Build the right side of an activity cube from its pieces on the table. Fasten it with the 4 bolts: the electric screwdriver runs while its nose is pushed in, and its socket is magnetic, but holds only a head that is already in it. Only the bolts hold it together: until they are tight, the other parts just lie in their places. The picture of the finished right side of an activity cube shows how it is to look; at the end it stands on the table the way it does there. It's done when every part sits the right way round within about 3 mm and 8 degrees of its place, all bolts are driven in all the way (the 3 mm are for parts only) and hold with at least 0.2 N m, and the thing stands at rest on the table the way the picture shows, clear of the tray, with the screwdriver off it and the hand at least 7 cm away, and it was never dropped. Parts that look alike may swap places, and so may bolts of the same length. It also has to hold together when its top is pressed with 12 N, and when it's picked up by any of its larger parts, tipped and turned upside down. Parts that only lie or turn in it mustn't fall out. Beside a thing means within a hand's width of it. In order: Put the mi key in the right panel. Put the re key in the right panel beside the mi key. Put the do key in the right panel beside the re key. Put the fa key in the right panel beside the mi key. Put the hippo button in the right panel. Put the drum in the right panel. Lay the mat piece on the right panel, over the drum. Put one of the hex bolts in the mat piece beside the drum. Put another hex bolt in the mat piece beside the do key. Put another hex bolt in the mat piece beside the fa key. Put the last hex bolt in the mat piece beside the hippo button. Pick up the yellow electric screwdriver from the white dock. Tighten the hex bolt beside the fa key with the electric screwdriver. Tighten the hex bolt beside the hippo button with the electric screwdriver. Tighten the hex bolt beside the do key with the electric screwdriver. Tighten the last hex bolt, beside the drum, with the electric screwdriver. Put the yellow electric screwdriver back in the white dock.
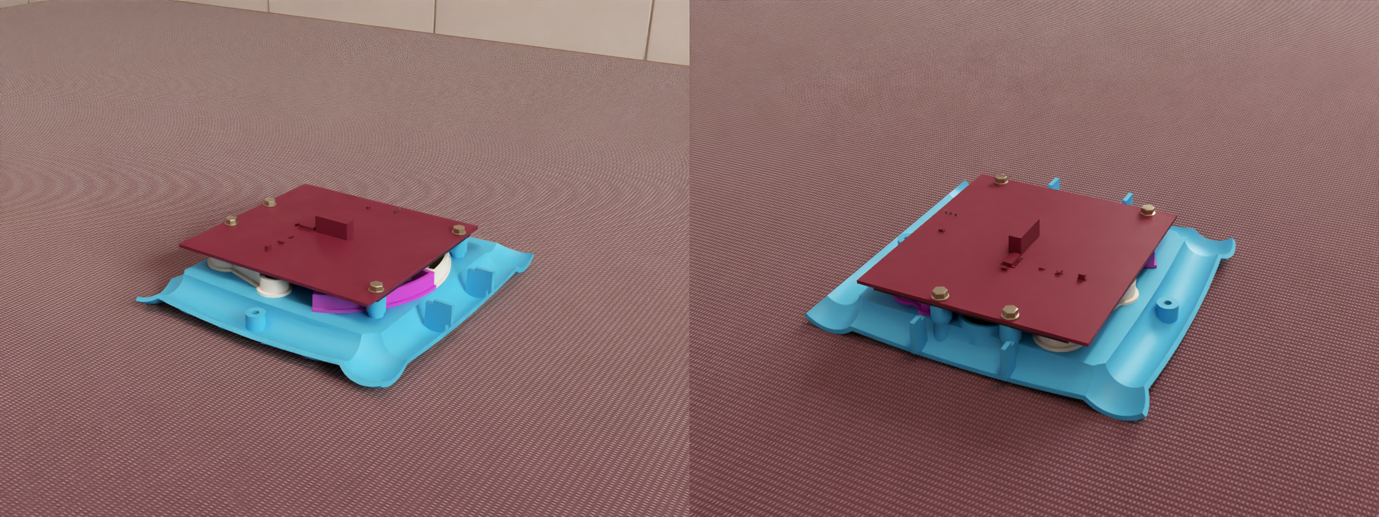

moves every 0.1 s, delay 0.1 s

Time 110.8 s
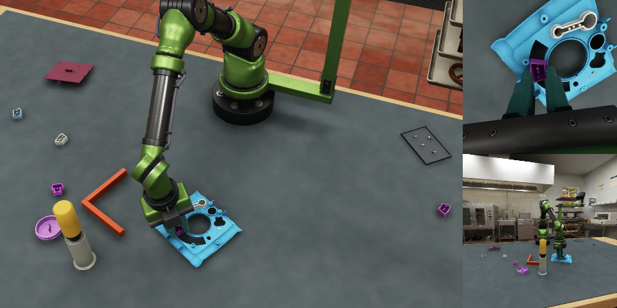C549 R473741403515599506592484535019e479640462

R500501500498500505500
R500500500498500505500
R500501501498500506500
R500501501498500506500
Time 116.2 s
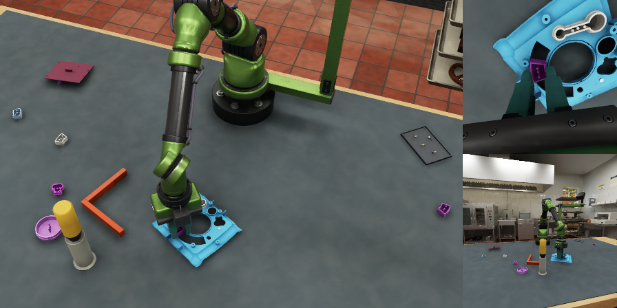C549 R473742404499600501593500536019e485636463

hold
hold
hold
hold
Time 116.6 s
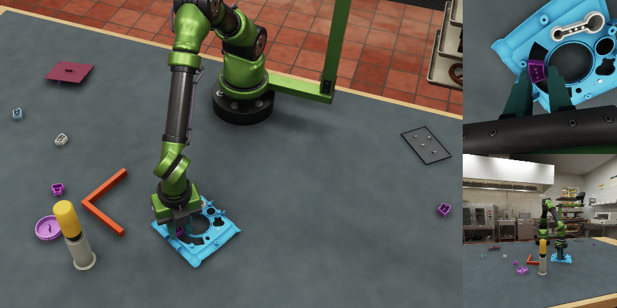C549 R473743404499600501593500536024e485636462

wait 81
R500497500
R499494500
R495489503500501500500
R489485509500502500500
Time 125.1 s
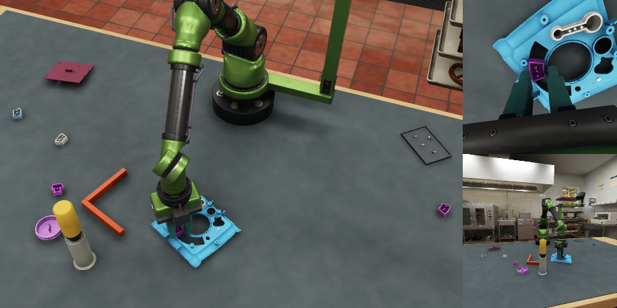C549 R473741404499600501593500536024e485636463

R481484516500505500500
R473484522500507500500
R466486528500509500500
R462490533500510500503
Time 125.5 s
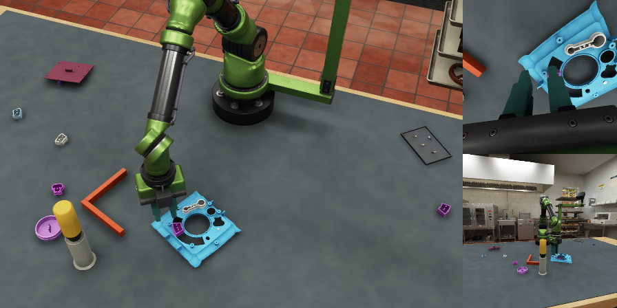C549 R463734411499600501596500528024e484631469

R460494536500511500500
R461495536500511500500
R461496535500511500500e487497518
R459497534500511500500
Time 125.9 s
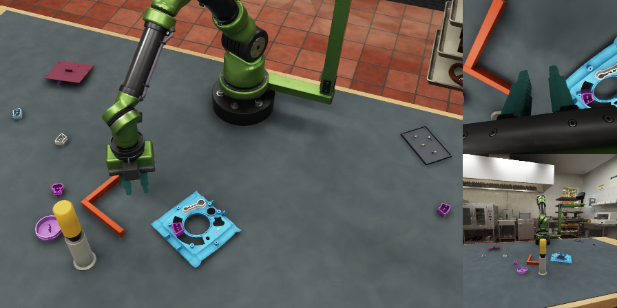C549 R447731426500600500599500512027e481628478

R458498535500511500500
R458499535500511500505
R458499534500511499500
R458499533500511500500
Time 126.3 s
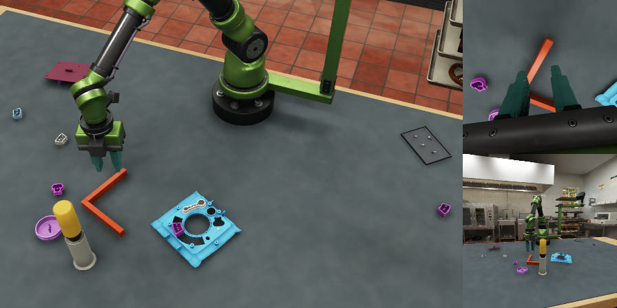C549 R429730441500600500600500495032e475628485

R458499533500511500500
R460502533500511500500
R460504533500511500500
R460505534500511500500
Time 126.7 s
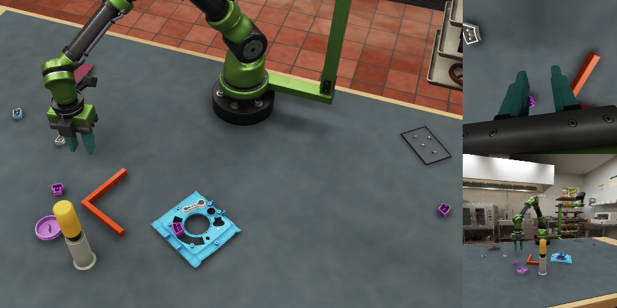C549 R411731455501600500598499479032e468631489

R462505533500510501500
R466507530500509501500
R474506522500506500500
R483504515500504500500
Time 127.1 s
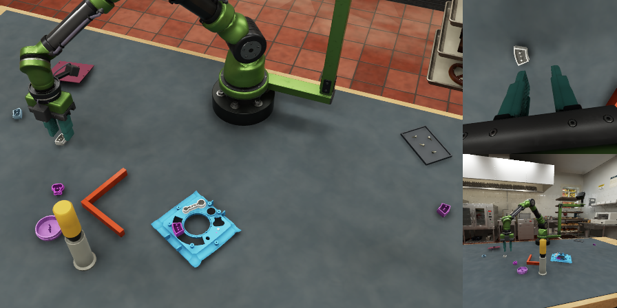C549 R396733469501600499594499465032e459636492

R490502508
hold
R499501500500501500500
R501500499
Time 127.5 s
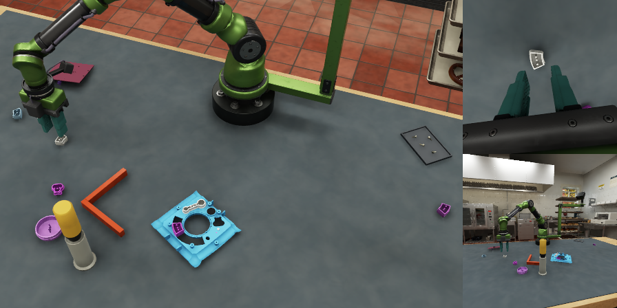C549 R392734472501600499593499463032e456639493

R501500499
hold
hold
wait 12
R499502501
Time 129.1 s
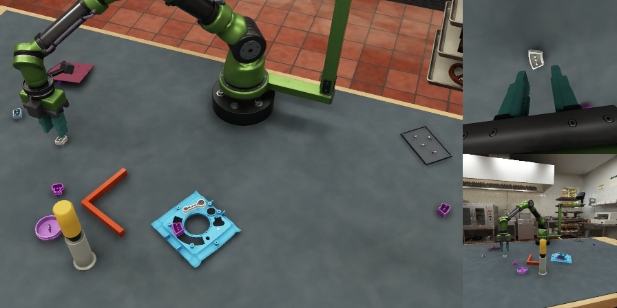C549 R392734472501600499593499462032e456639493

R499506501
R500511502501499500500
R501516503
R501518503
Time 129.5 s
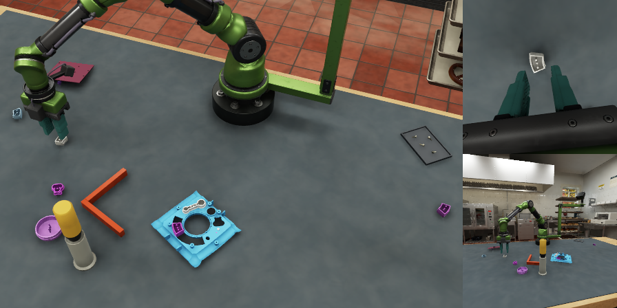C549 R392737472501600500593499463032e455640493

R500517502
R499512501500500501500
R500508501
R500504500
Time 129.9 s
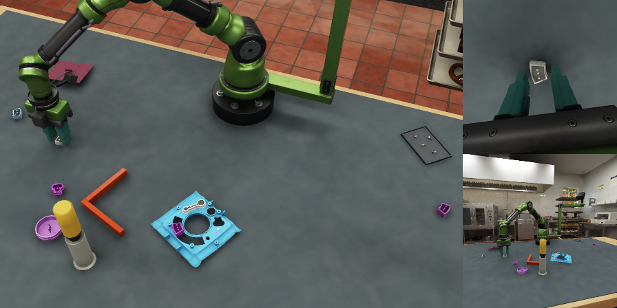C549 R392744473500600500593500463032e453642493

hold
hold
R500500500500500500468
hold
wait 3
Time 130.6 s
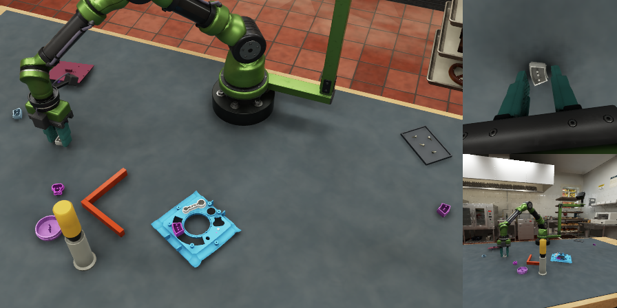C549 R392744473500600500593500463032e453643493

hold
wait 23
R500499500
R500496500
R501492498500499500500
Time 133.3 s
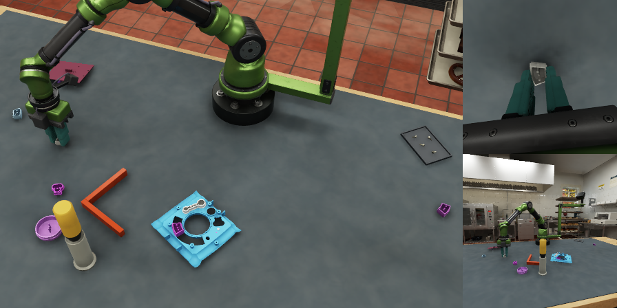C549 R392744473500600500593500463020e453642493

R507489494500497499500
R514486489500494499500
R523484481500489499500
R532483474500486498500
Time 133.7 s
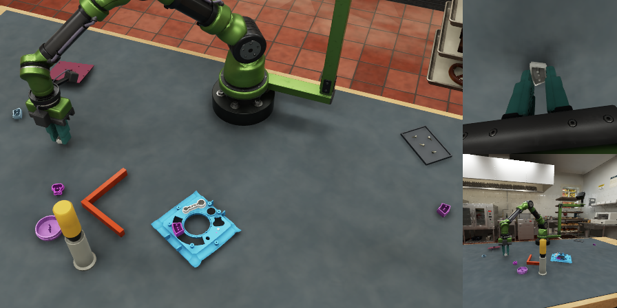C549 R395740471501600500595499468020e456639492

R537486469500483497500
R539491467500482497500
R541494465501481497500
R542494465501481498500
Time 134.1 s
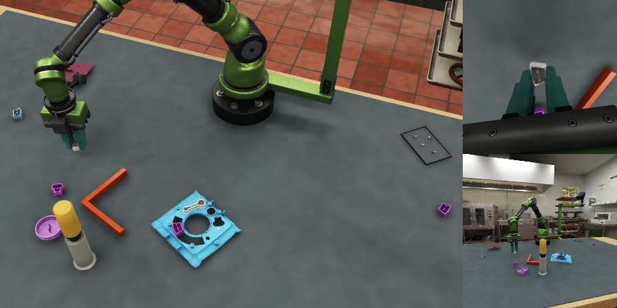C549 R410734458504600501600496491020e464633490

R541495466500481498500
R540497466500482497500
R539497465501482497500
R539497464501481497500
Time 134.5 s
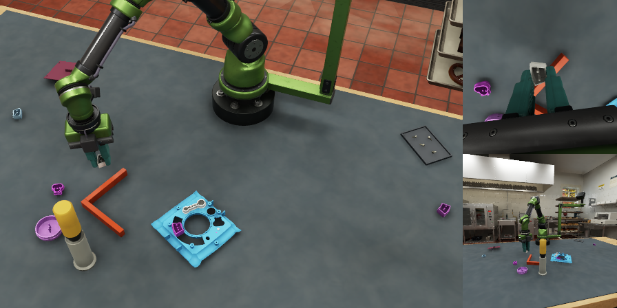C549 R427732443506600503598493519020e470630485

R539497463500481497500
R540499464500481498500
R542498464501481498500
R544498465501481497500
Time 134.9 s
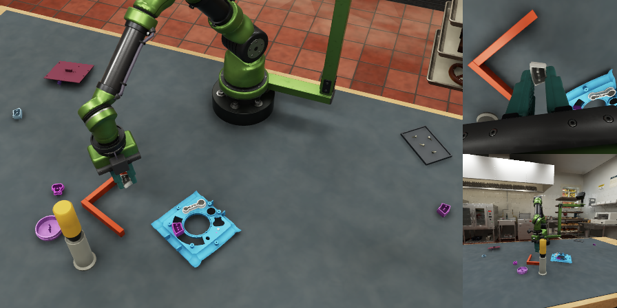C549 R444731428509599506588490545020e474631479

R543500465501482497500
R541503466501482498500
R539505467500482498500
R536507469500483498500
